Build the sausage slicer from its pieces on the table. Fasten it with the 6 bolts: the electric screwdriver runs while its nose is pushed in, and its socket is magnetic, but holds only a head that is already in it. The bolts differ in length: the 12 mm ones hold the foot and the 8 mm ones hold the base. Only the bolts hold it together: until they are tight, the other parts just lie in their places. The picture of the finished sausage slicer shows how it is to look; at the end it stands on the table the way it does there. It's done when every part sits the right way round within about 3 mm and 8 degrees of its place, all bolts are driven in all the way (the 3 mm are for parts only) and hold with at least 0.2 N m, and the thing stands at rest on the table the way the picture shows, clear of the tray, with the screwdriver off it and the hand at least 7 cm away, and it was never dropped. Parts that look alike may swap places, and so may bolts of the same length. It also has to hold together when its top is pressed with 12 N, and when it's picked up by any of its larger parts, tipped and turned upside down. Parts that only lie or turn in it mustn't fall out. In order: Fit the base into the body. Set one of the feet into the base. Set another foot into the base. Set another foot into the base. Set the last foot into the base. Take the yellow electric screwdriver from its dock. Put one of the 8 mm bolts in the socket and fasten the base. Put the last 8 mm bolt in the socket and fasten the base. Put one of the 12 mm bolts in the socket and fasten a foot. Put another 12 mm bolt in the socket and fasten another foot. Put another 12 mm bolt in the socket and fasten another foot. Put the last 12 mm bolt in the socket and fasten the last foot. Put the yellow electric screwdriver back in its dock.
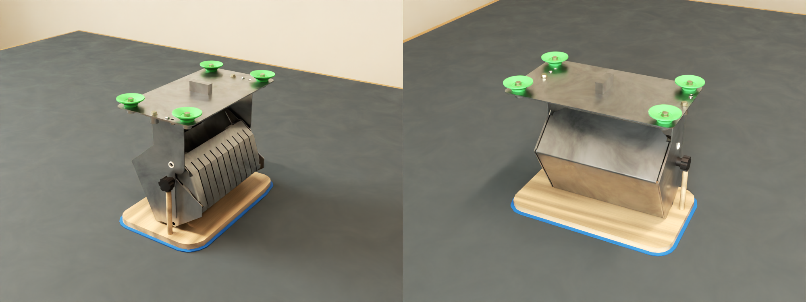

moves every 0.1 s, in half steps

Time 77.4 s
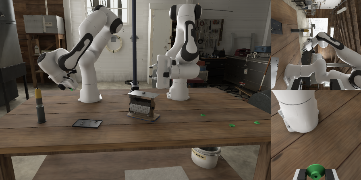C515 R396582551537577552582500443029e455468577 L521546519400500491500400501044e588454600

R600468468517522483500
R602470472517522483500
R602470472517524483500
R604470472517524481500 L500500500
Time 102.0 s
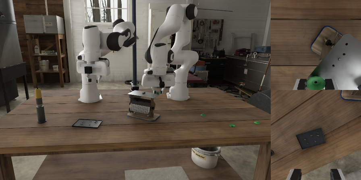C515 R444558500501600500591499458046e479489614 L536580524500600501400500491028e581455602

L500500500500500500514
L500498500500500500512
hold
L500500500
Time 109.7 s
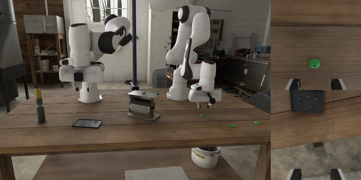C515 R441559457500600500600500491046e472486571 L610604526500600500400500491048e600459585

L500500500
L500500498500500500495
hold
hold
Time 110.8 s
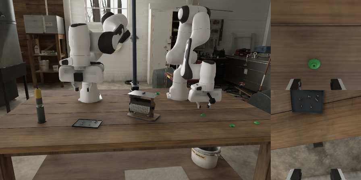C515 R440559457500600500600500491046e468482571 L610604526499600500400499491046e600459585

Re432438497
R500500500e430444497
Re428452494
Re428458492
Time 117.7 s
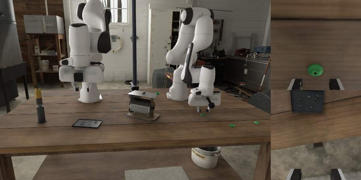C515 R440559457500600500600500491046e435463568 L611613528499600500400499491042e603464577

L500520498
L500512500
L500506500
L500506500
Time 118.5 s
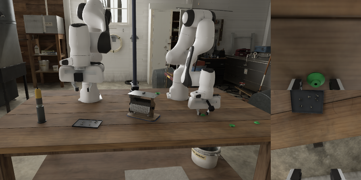C515 R440559457500600500600500491046e435463568 L611617528499600500400499491042e604467572

L500502500
hold
L500502498
L500502498
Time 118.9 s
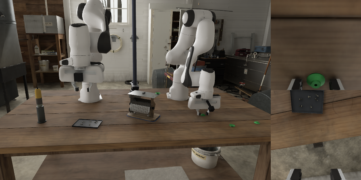C515 R440559457500600500600500491046e435463568 L611617528499600500400499491042e604467572

hold
L500502498
hold
L502502500
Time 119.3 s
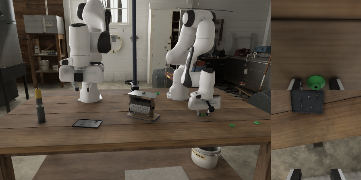C515 R440559457500600500600500491046e435463568 L611618527500600500400500491042e604468571

L500502500
L500504502
hold
hold
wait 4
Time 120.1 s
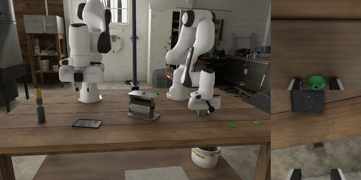C515 R440559457500600500600500491046e435463568 L611618527500600500400500491042e604468571

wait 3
L500500500
hold
L500498500500500500500
hold
L498500500
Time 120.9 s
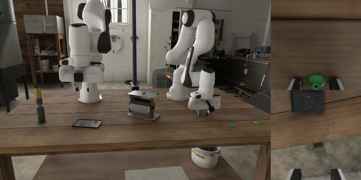C515 R440559457500600500600500491046e435463568 L611618527500600500400500491042e604467571

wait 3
L500502500
hold
hold
L500502500500500500497
hold
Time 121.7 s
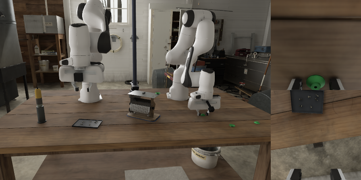C515 R440559457500600500600500491046e435463568 L611618527500600500400500491042e604468571

hold
L500502500500500500497
hold
L500502500500500500497
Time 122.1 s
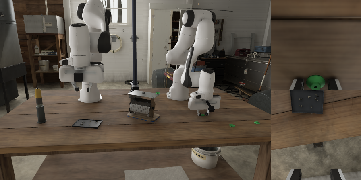C515 R440559457500600500600500491046e435463568 L611618527500600500400500491037e604468571

hold
L500502500500500500497
hold
L500502500500500500497
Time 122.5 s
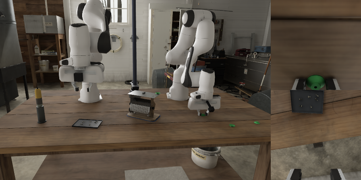C515 R440559457500600500600500491046e435463568 L611618527500600500400500491032e604468571

hold
L500502500500500500497
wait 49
R502500502501498496500 L500496500500500500493
R509500510498498488500 L500482500
R517496519498498475500 L494464499504496501500
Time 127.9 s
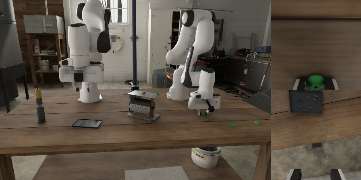C515 R441559457502600500600498492046e434462568 L611617527500600500400500491029e604467572

R531494531497498457500 L476446498512486502504
R540492541497498441500 L454436499524476504500
R547490550495496430500 L431434499537466508500
R550488555496496422500 L415434498544458515500
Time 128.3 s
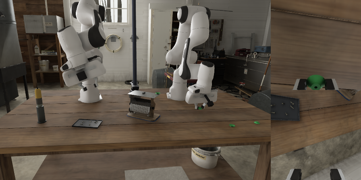C515 R448558464536593498593464494046e423458574 L604606527498599511402500478029e598459584

R554486555499496421500 L408432495545454520500
R558486554499496421500 L406430493545454523500
R558484556499496419500 L402430492544454527500
R557484560499496421500 L400432492541454533500
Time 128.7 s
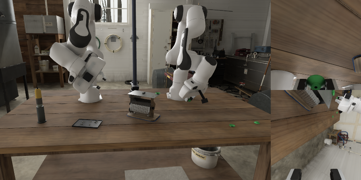C515 R462554477585553498553415499046e419457575 L582590526473588540418500443029e594458588

R562484567500496425500 L402432492537452536500
R567486572500494435503 L404432491534452538500
R571484572502494450500 L407430487532452542500
R577484575502492466500 L407430487527452545500
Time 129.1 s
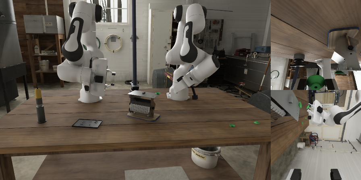C515 R476551492600509501509400500049e421458573 L562575525438566543443500418029e594458588

R578486580501492482496 L405432489523452546500
R578490580501492492500 L404432491521452548500
R581490578501492496500 L405430487516452549500
R582490572500494500500 L408428483510452548500
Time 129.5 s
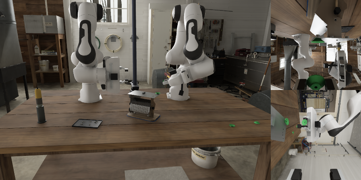C515 R493548508600500506500400500045e420456578 L541561522409535524474500403029e592456593

R577494561500496500500 L407428485506452550500
R566496545 L411436488503456545500
R549496522 L416454490500466535500
R532494505 L426472492500478522500
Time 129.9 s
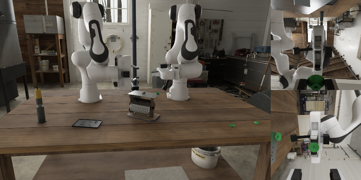C515 R506547518600499508499400500045e421455582 L524549519400508498502499400029e587455599

R514498500 L444488495500490512500
L464498498
hold
R500500500 L496500499500498500500
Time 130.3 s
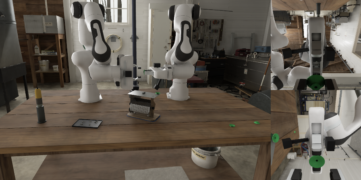C515 R509547518600500508500400500045e422455582 L514546519400500491509500400029e586455598

hold
hold
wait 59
R504500501
R512498502
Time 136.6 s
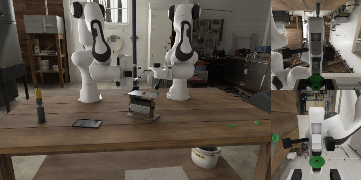C515 R510547518600500508500400500045e422455582 L514546519400500491509500400029e586455598

R517496505
R519496505
R518498503
R514498502
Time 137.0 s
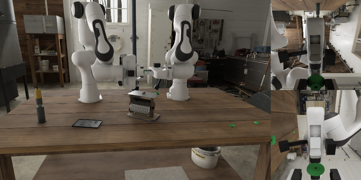C515 R513546519600500508500400500045e423455582 L514546519400500491509500400029e586455598

R510498500
hold
hold
R500500500500500500460
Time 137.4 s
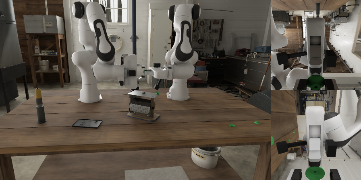C515 R515546519600500508500400500045e424455582 L514546519400500491509500400029e586455598

R500500500500500500460
R500500500500500500460
R498500500500500500461
L500502500
hold
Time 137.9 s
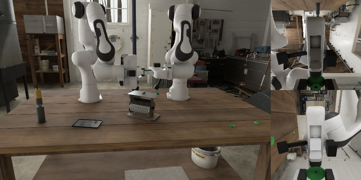C515 R515546519600500508500400500029e424455582 L514546519400500491509500400029e586455598

hold
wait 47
L500502500500500500514
L500502500500500500511
R500500500
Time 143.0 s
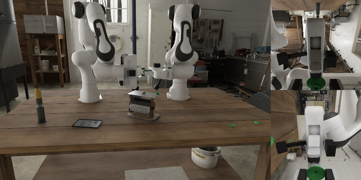C515 R515546518600499508499400500029e424455582 L514546519400500491509500400043e586455598

hold
L508500501
L522500502
L542502501500500498500
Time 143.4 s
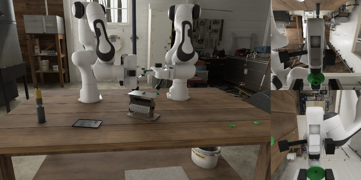C515 R515546519600500508499400500029e424455582 L517547519400500490510500400040e586455599

L559506499501500494500
R494500501500500502500 L577514498502500486500
R483502503499500506500 L592526493504500478500
R478508511499500520500 L601532488502500474504
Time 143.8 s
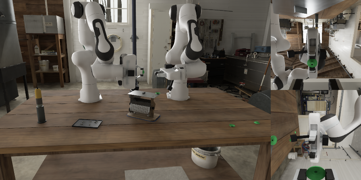C515 R512546519600503508503400500029e422455583 L534550518401512490510500400040e588454602

R482520521498498540500 L605534487503502470500
R487528530495498558500e447490542 L607534487503502468500
R489532533493500570500 L607538489503500468500
R488532537492500574500 L603538488503500470500
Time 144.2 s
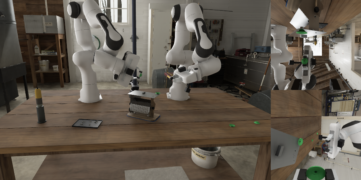C515 R509553526589545509545410503029e413453591 L557558516406533491509500400044e592454602

R486532538490500573500 L604536486503500470500
R486530536490500571500 L600534484503500470500
R489526533489500565500e511498532 L594532485503500472503
R489526531490500559500e522498538 L585532486502500474500
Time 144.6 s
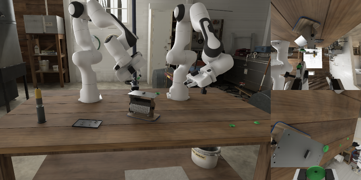C515 R506559533556583506582444507029e412453598 L577565513414551492509500400044e596455599

R488528535492500560500 L585530487502500474500
R488530537492500562500e534502530 L589528490503500472497
R486534534492498560500 L595530489503500470500
R485540530495498556500 L600532486503500470500
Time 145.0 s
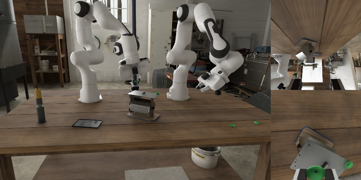C515 R503566540514599502599486509029e418453603 L596571510426567493509500400043e599456596

R487538520496500540500 L604536484503500468500
R494532509497500520500 L606536483503500468500
R498522502 L604536484503500468500
L605534489503498468500
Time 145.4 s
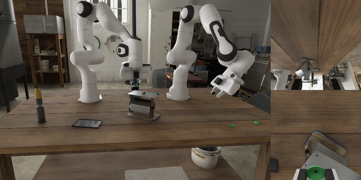C515 R502572542500600500600500509029e423453599 L616578507440580495509500400043e604458590

L605532489501500468500
L608532485501500468504e532518475
L604536484503500468500
L604538484503498468500
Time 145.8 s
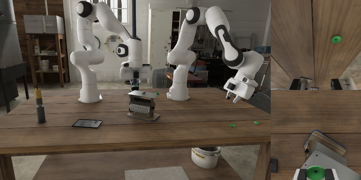C515 R502572542501600500600499509029e423453599 L639585505460591497509500400047e611462584

L602538486501500468497
L605536487501500468500
L604536486503500468500
L603536488503500468500
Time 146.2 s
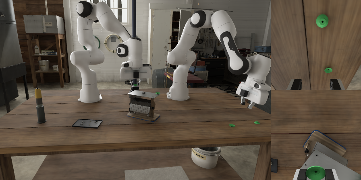C515 R502572542501600500600499509029e423453599 L664594502483599499509501400044e617468576

L595538487501500470500
L583542487500500474500
L555542489501500482500
L526538490500500490504
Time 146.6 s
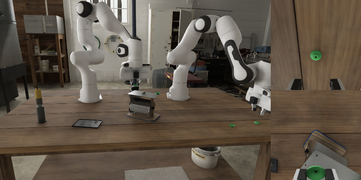C515 R502572542501600500600499509029e423453599 L679602499498600500509500400044e621475568

L507524493
L501512496
hold
L500502500500500500497
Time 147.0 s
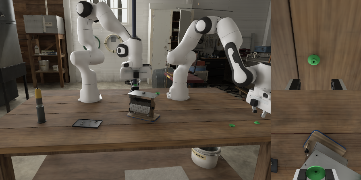C515 R502572542501600500600499509029e423453599 L679604499500600500509500400048e622478566

hold
hold
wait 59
R500502500
R502512502
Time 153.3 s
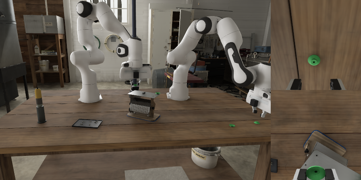C515 R502572542501600500600499509029e423453599 L679604499500600500509500400045e622478566

R504524503
R502528500
R498526498
R498522498
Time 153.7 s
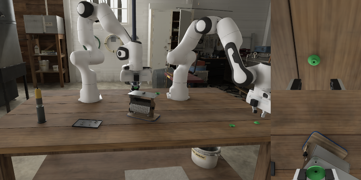C515 R502577542500600500600500509029e426454595 L679604499500600500509500400045e622478566

R498518500
R500510502
R500506500
hold
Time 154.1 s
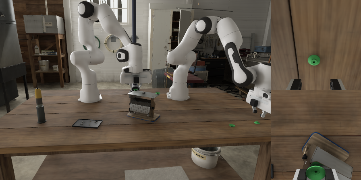C515 R502580542501600500600499509029e427454593 L679604499500600500509500400045e622478566

R500502500500500500515
R500500500500500500512
hold
hold
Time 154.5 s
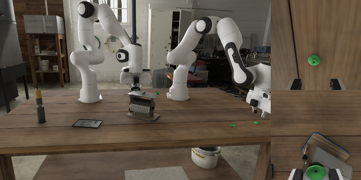C515 R502580542500600500600500509041e427454593 L679604499500600500509500400045e622478566

hold
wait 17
L500506500
L502516502500500500497
L503532505500500500507
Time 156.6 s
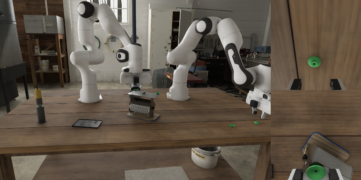C515 R502580542500600500600500509041e427454593 L679607499500600500509500400045e623478566

L505544505
L505544505
L503536505
L502522502
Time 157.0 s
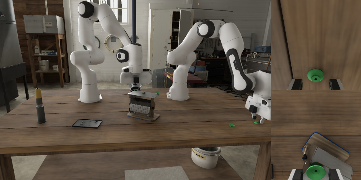C515 R502580542500600500600500509041e427454593 L680615500499600500509500400042e625483562

L500514500
L502508500
hold
L500502500
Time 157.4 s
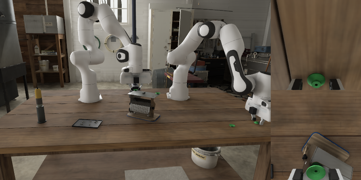C515 R502580542500600500600500509041e427454593 L680617500500600500509500400042e626485562

L500502500
L500504500
hold
L500502500
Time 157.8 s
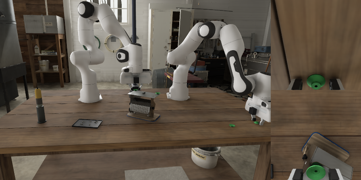C515 R502580542500600500600500509041e427454593 L680617500500600500509500400042e626485561

L500502498
hold
L498502500
hold
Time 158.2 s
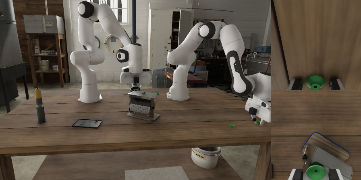C515 R502580542500600500600500509041e427454593 L680618500500600500509500400042e626485561

L500502502
hold
hold
L500504500
hold
hold
L502504500
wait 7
L502500500
hold
L500498500
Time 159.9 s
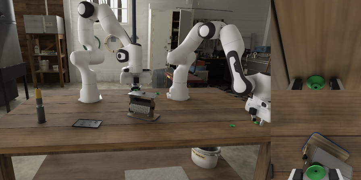C515 R502580542500600500600500509041e427454593 L681618500500600500509500400042e626485561

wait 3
L500500500
hold
L500502502
hold
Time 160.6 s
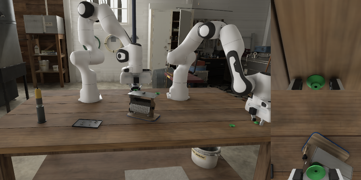C515 R502580542500600500600500509041e427454593 L680618500500600500509500400042e626485561

hold
L502500500500500500497
hold
L500500500500500500497
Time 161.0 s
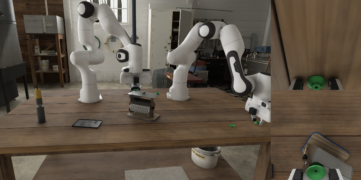C515 R502580542500600500600500509041e427454593 L681618500500600500509500400039e626485561

hold
L500500500500500500497
hold
L500500500500500500497
